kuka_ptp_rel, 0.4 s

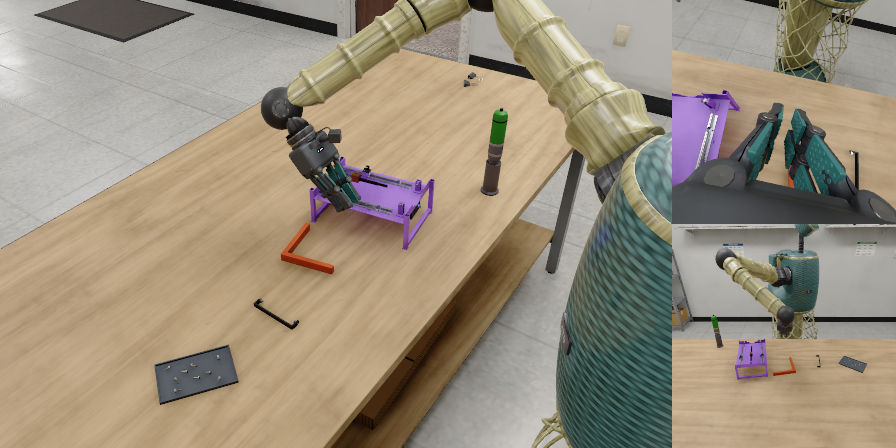R joints 133 55 27 101 -40 -90 -129, 580 -414 191, -59 26 -76, 50 86 -9, 14. Torso joints 603. Base. Camera 414 646 946, 14 -78 -61, -99 -15 -3

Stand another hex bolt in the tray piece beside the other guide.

PTP_REL {A1 -3.11, A2 -6.31, A3 3.37, A4 0.82, A5 2.01, A6 9.57, A7 9.00}
GRIP(14.7)
SET_torso({t1 1.0})
